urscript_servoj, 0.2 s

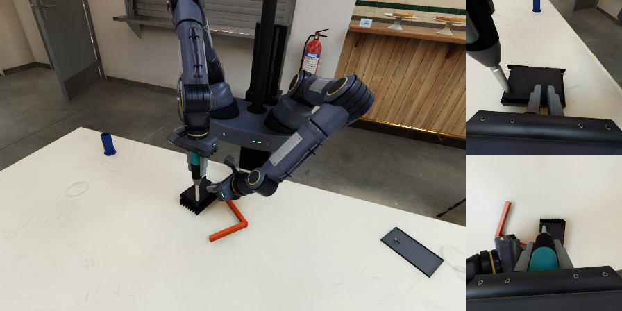R joints -28 45 -10 93 -17 50 43, 486 -52 936, 2 0 -100, -19 -98 0, 33. L joints 13 68 18 93 24 41 51, 429 -26 822, -24 -78 -57, -95 30 0, 11. Torso joints 542. Base. Camera 1037 223 1420, -78 -24 -57, -33 94 6
servoj([-0.4884, 0.7865, -0.1697, 1.6163, -0.2882, 0.8692, 0.7475]) # right
rq_move(178) # right
servoj([0.2282, 1.1817, 0.3129, 1.6217, 0.4115, 0.7144, 0.8943]) # left
rq_move(230) # left
set_torso([0.542])
set_base([0.000, 0.000, 0.0000])

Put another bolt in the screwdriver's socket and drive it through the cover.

servoj([-0.4856, 0.7892, -0.1700, 1.6199, -0.2885, 0.8606, 0.7473]) # right
rq_move(255) # right
servoj([0.2242, 1.1859, 0.3073, 1.6212, 0.4080, 0.7052, 0.8958]) # left
